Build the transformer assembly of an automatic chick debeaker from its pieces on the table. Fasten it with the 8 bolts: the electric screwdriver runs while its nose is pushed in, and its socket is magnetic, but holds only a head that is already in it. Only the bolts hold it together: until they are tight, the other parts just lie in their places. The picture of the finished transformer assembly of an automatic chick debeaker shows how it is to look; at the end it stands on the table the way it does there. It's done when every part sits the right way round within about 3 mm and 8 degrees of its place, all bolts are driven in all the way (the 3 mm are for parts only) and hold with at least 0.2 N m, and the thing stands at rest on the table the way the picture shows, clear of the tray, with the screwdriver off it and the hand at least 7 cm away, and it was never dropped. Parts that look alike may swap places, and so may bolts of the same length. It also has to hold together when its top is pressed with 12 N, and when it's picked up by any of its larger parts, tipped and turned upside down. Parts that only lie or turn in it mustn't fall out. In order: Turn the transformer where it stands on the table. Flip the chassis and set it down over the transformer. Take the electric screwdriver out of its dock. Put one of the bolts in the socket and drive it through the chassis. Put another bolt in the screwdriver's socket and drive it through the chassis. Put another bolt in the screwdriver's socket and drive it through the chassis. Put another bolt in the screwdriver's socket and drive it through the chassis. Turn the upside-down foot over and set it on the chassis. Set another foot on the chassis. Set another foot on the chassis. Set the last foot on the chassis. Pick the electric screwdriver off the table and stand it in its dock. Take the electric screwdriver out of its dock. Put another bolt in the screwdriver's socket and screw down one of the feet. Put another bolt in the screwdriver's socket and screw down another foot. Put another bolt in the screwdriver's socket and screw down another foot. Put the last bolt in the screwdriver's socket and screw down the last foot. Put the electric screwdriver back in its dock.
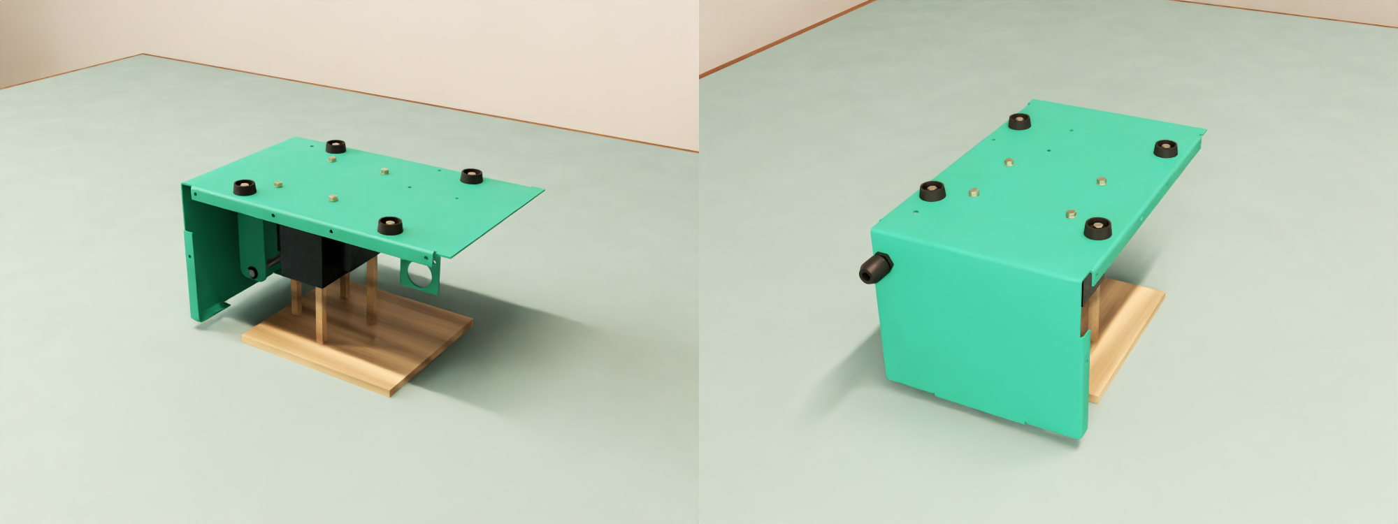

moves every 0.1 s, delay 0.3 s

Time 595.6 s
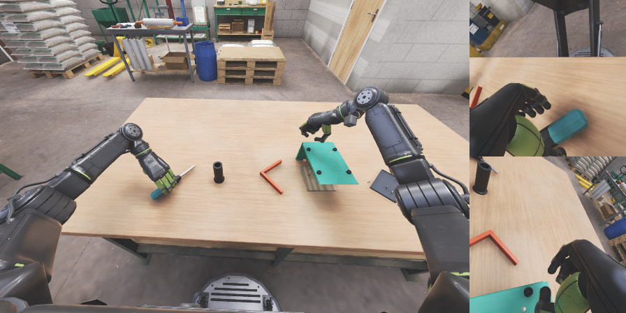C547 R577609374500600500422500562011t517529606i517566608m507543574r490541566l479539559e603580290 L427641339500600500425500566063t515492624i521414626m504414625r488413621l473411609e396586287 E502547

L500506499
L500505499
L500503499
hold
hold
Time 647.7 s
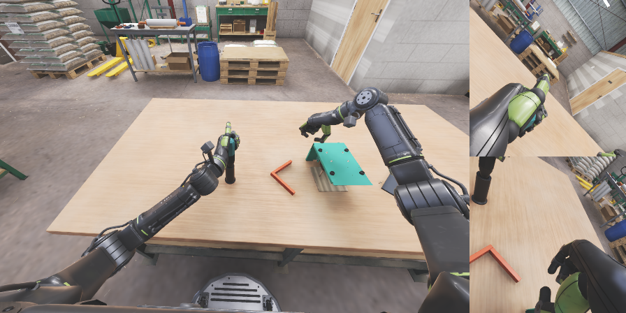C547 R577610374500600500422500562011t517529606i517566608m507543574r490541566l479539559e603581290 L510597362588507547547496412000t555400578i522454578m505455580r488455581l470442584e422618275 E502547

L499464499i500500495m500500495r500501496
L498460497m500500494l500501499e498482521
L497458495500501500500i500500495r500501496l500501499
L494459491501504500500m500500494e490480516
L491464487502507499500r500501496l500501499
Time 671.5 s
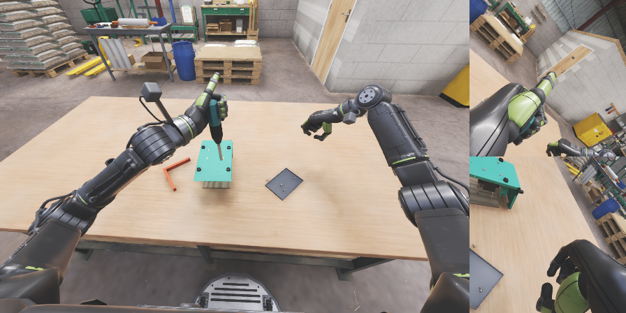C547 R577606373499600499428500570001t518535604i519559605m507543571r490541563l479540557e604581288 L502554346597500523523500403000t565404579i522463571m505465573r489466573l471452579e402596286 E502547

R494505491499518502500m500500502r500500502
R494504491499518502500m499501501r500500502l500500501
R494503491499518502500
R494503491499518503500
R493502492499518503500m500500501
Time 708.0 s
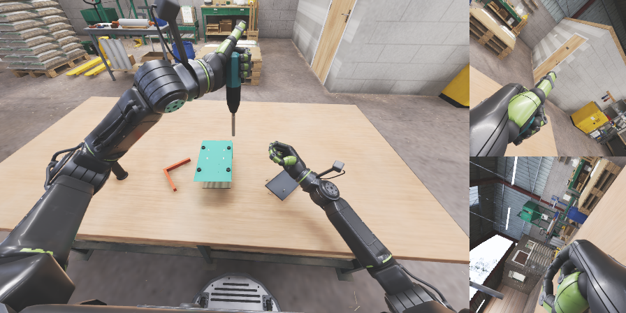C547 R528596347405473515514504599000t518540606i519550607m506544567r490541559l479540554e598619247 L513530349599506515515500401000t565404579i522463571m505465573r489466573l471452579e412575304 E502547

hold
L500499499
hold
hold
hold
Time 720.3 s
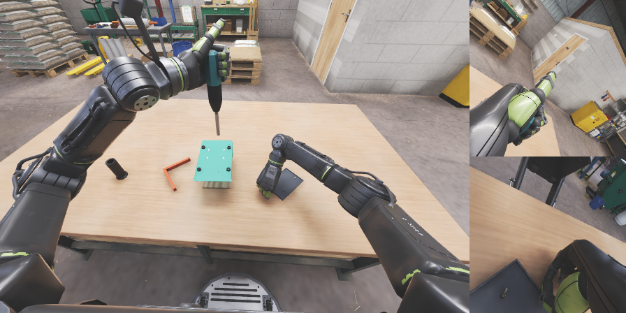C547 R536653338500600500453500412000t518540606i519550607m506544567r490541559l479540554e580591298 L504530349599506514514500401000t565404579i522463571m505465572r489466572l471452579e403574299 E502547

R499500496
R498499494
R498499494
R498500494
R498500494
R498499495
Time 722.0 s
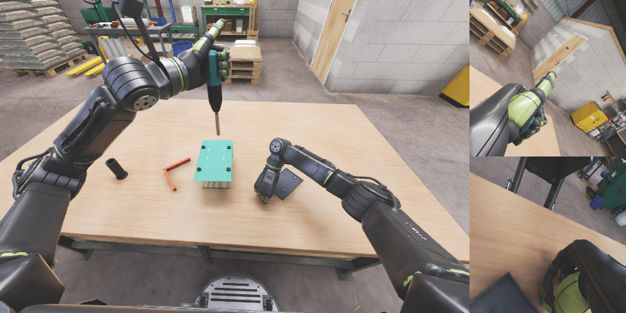C547 R534653333500600500453500412000t518540606i519550607m506544567r490541559l479540554e582593296 L504530349599506514514500401000t565404579i522463571m505465572r489466572l471452579e403574299 E502547

R501498500500500500500
hold
hold
hold
hold
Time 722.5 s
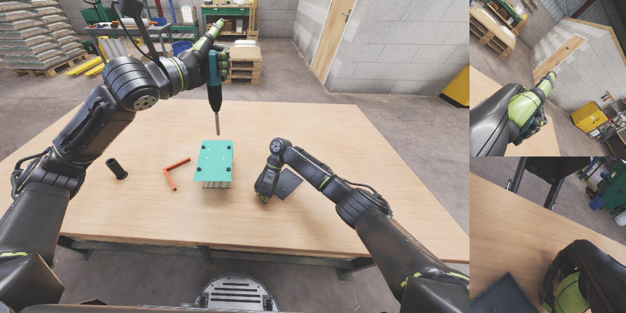C547 R534653333499600500453500412000t518540606i519550607m506544567r490541559l479540554e580597293 L504530349599506514514500401000t565404579i522463571m505465572r489466572l471452579e403574299 E502547

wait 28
R500498498
R500497498
R500495499i500499499m500500501r500500501l500500501
R500491500499500499500t500498500i500503500m500500502r500500502l500500502
R499488500498500497500t500495501i499509501r500498503l501498503e499490508
R498487500497500494500t500493501i499510501m500498505r500498504l501498503e496484512
R498487501495500491500m500499504l500499503
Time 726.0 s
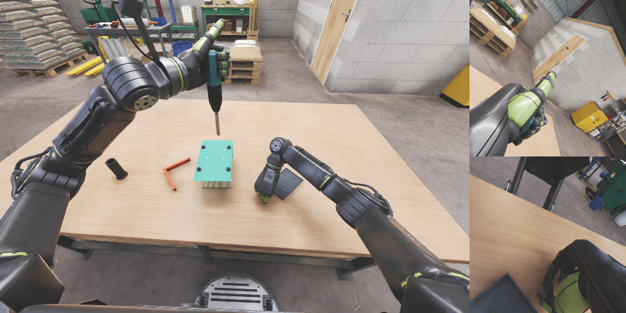C547 R534652333500600500453499412000t518540606i519550607m506544567r490541560l478540554e580597293 L504530349599506514514500401000t565404579i522463571m505465572r489466572l471452579e403574299 E502547

R496488501493500488500m500500505r500500502l500500502e479481517
R495491501493500487500m500500502r500500502e476480518
R497492502494500488500m500500502r500501502l500501501
R498494501495500490500e476486511
R498496500496500492500
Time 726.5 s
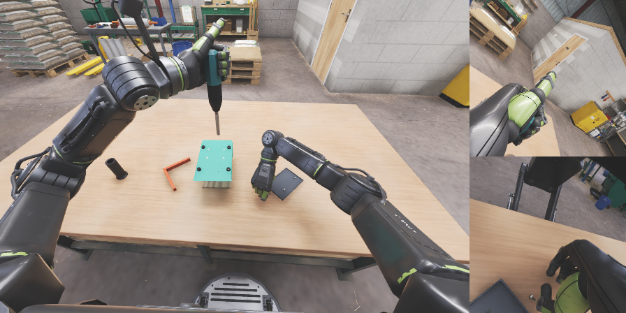C547 R533646333516598490453499412004t518533607i518561608m506543573r490539564l479538558e575590300 L504529349599506514514500401000t565404579i522463571m505465572r489466572l471452579e403573299 E502547

hold
R500499498499500499500
hold
hold
hold
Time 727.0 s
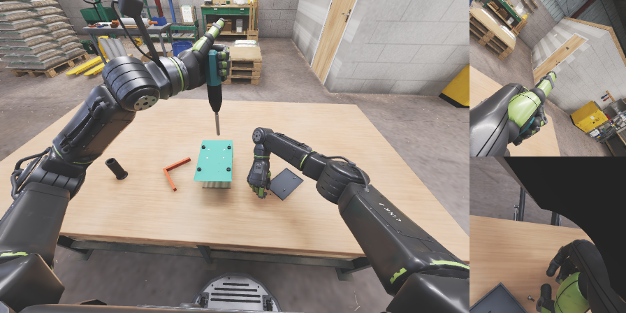C547 R532644334529594483452499412004t518533607i518561608m506543574r490540566l479539559e565584304 L504529349599506514514500401000t565404579i522463571m505465572r489466572l471452579e403574299 E502547

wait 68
R501499499t500499500i500502500
R504498500501498500500e501494503
R507496501501495501500t500499500i499501500
R511494502501492503500e505490503
R514494503502489504500
R519495504502486504500e509487503
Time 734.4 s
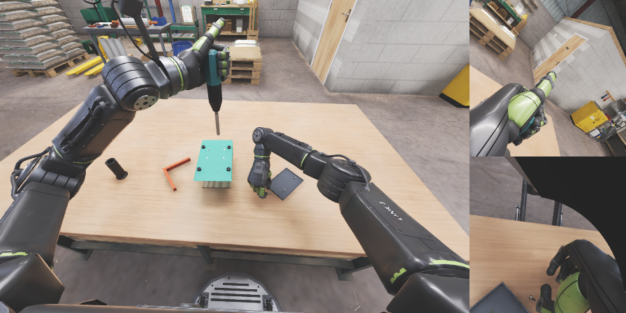C547 R533643334529594484454499411006t518532607i518563608m506543574r490540566l479539559e565582305 L504529348599506514514500401000t565404579i522463571m505465572r489466572l471452579e403573299 E502547

R522496505502484505500
R522497506502483506500e509488502
R521499505501483506500
R519500504500485505500
R516502503500488504500
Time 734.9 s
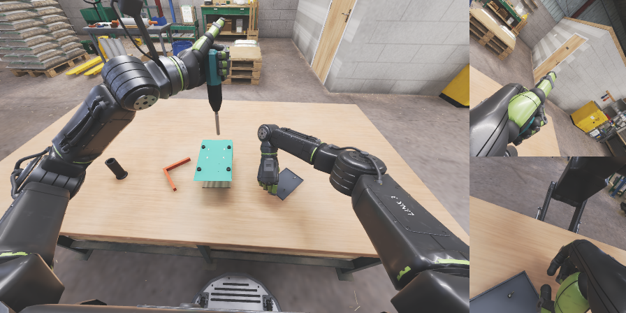C547 R542641337524597494478500403006t518532607i518563608m506543574r490540566l479539559e571577306 L504529348599506514514500401000t565404579i522463571m505465572r489466572l471452579e403573299 E502547

R511502502501491502500e503496501
R507501501501495501500
R503499500500498501500
hold
hold
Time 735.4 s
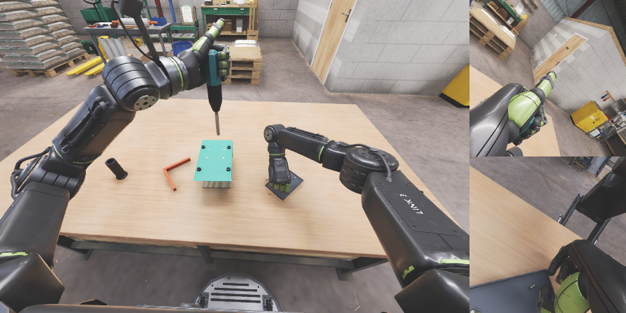C547 R550643340518598500501500400006t518532607i518563608m506543574r490540566l479539559e575574306 L504529348599506514514500401000t565404579i522463571m505465572r489466572l471452579e403573299 E502547

hold
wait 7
R501501499
R502503499
R503506499
R503509499
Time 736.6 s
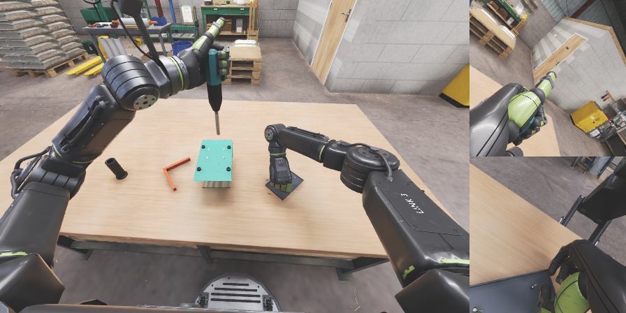C547 R550643340517599500502499400006t518532607i518563608m506543574r490540566l479539559e575573306 L504529348599506514514500401000t565404579i522463571m505465572r489466572l471452579e403573299 E502547

R503511499
R503512500
R503511500
R502508499
R501505499
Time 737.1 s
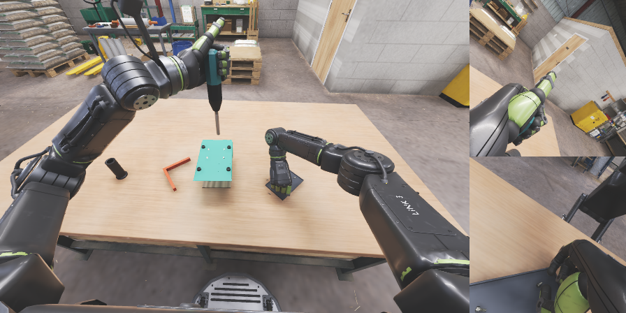C547 R551648340517599500502499400006t518532607i518563608m506543574r490540566l479539559e574576306 L504529349599506514514500401000t565404579i522463571m505465572r489466572l471452579e403573299 E502547

R501503499
hold
hold
hold
hold
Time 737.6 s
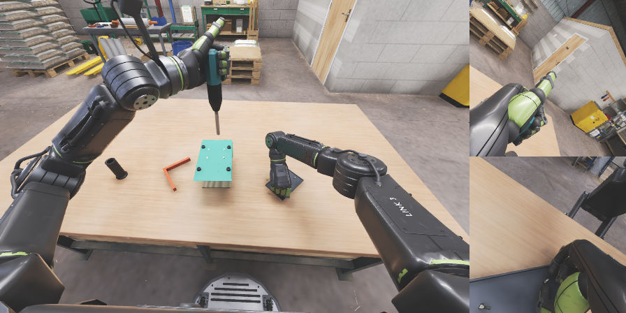C547 R552652341517599500502499400006t518532607i518563608m506543574r490540566l479539559e572578305 L504529348599506514514500401000t565404579i522463571m505465572r489466572l471452579e403573299 E502547

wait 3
R500500498
R500501497
R500501495
R502500494
R503499494
R503499495
R503500495i500501500
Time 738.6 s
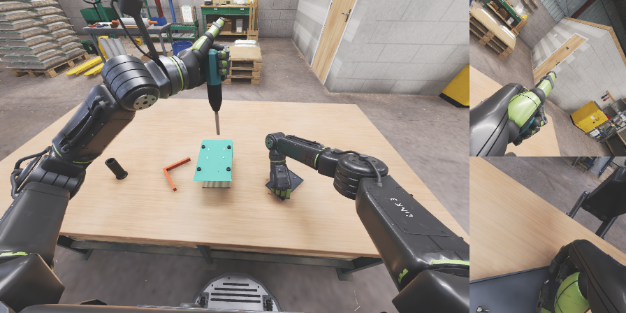C547 R552652340517599500502500400006t518532607i518562608m506543574r490540566l479539559e573578305 L504529348599506514514500401000t565404579i522463571m505465572r489466572l471452579e403573299 E502547

R504500495
R504500494
R503500493i499504502
R503500493
R502500492i499506503
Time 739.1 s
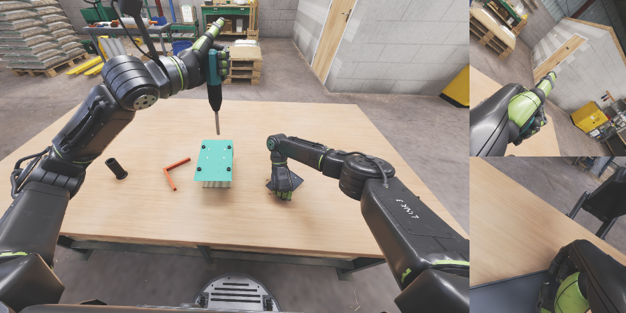C547 R553653338517599500502500400005t518532607i518560606m506543574r490540566l479539559e576578304 L504529348599506514514500401000t565404579i522463571m505465572r489466572l471452579e403573299 E502547

R502500492i499507503
R501500494
R502500496i499508504 L501498498
R502500496i498509504
hold
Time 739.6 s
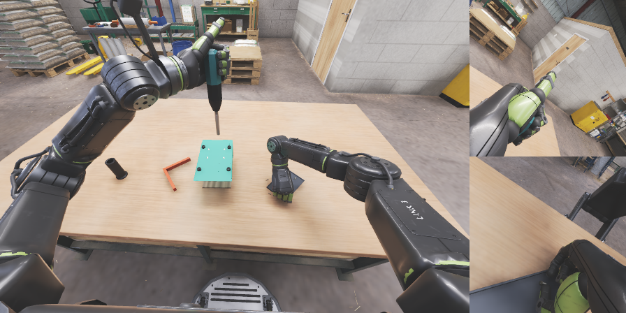C547 R553653335517599500502500400004t518532607i518559606m506543574r490540566l479539559e579579303 L504529348599506514514500401000t565404579i522463571m505465572r489466572l471452579e403573299 E502547

Ri498509504
Ri498510504e498529488
hold
hold
hold
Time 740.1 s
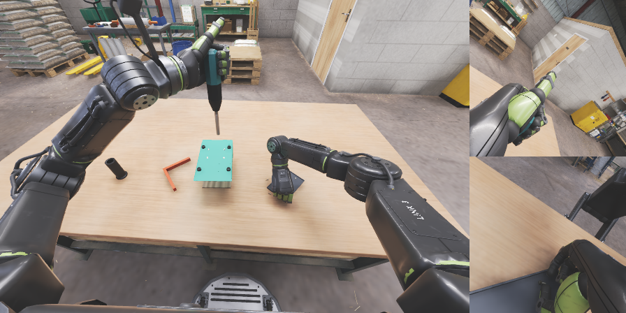C547 R553652335517599500502500400006t518532607i518562608m507543574r490540566l479539559e579579303 L504529348599506514514500401000t565404579i522463571m505465572r489466572l471452579e403573298 E502547

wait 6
Ri499507502
hold
hold
Ri499506503
hold
hold
hold
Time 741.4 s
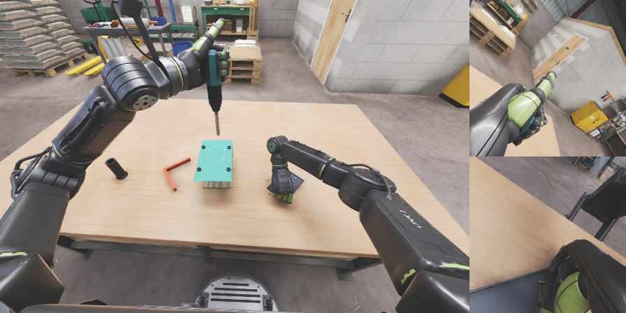C547 R553653335517599500502499400006t518531607i518563608m507543574r490540566l479539559e579586300 L504529348599506514514500401000t565404579i522463571m505465572r489466572l471452579e403574298 E502547

hold
hold
hold
hold
hold
Ri499505503
hold
hold
Ri499505502
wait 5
R503500498
R503496498e502495502
R503492498500501499500
R502489498500504499500e503490503
R499488499500507499500i501497499e502487504
R499489500500510499500i501496498e501488505
R499492501500514498500i501496498e499490504
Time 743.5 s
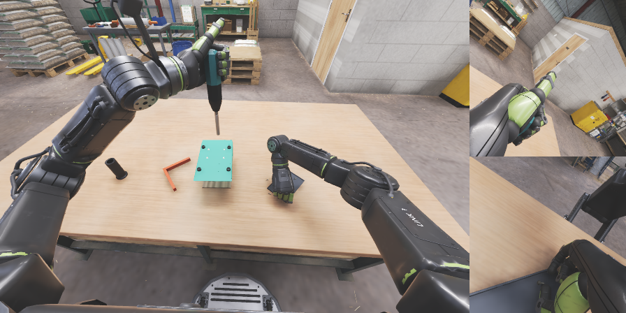C547 R554651335517598499501499400008t518532607i517567610m506543574r490540566l479539559e580584301 L504529348599506514514500401000t565404579i522463571m505465572r489466572l471452579e403573299 E502547

R500494502500516498500
R499495502499517498500
R499496501499518498500
R500497501499518497500
R500497501499518497500
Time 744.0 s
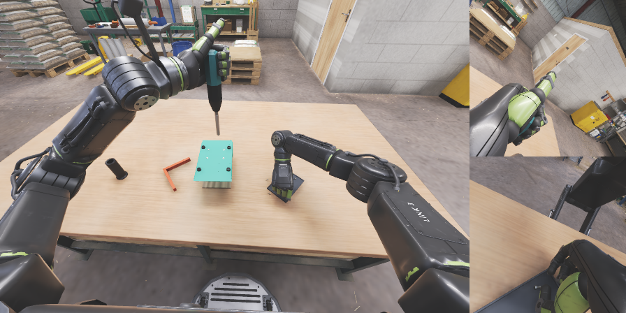C547 R553647336520598495480500402007t518531607i518563608m506543574r490540566l479539559e581579302 L504529349599506514514500401000t565404579i522463571m505465572r489466572l471452579e403574299 E502547

R500497501499517498500
R500497502499517498500e503498500
R500497502499518498500
R501496501499518498500
R501497501498518498500
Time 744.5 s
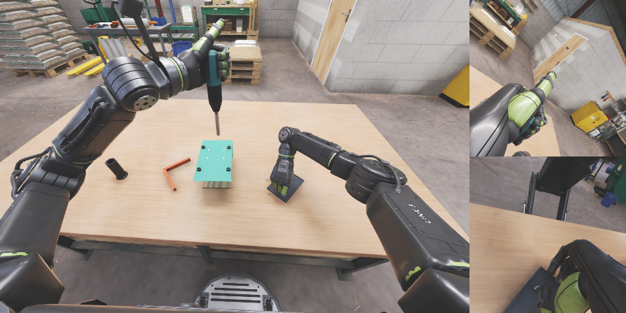C547 R553646337521597486448499414007t518531607i518563608m506543574r490540566l479539559e581580302 L504530348599506514514500401000t565404579i522463571m505465572r489466572l471452579e403574299 E502547

R500498501498517498500
R500497501498517498500
R500497501499516499500
R500498500499514499500
R500498500499511499500
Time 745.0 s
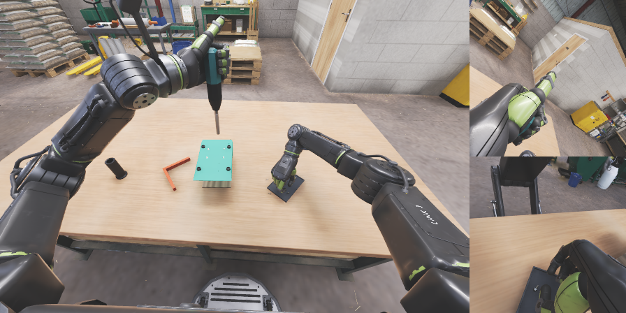C547 R553644338519595476423499436007t518531607i518563608m506543574r490540566l479539559e584579301 L504529348599506514514500401000t565404579i522463571m505465572r489466572l471452579e403573299 E502547

R500498500499508500500
hold
R500499499500502500500
hold
hold
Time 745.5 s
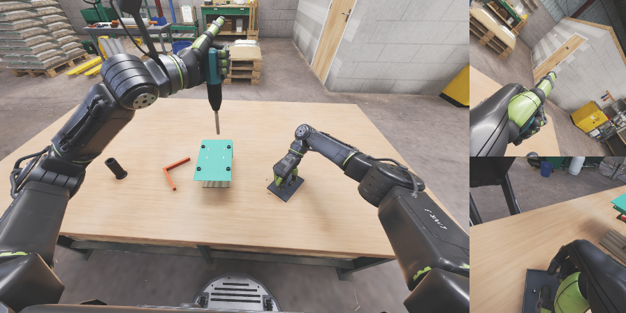C547 R553643339514594469410499457007t518531607i518563608m506543574r490540566l479539559e588580299 L504529348599506514514500401000t565404579i522463571m505465572r489466572l471452579e403573299 E502547

hold
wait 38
R501498499501502500500
R502498500501506500500
R502497501501510500500
R503497502502513500500e512497494
